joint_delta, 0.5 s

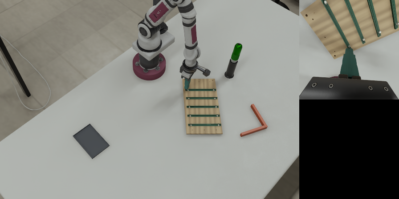R joints -5 23 144 -3 15 167, 236 22 44, 1 0 -100, 23 -97 0, 0. Camera 769 -769 1345, -39 39 -83, 71 71 0

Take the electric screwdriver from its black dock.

R499494505497502502501
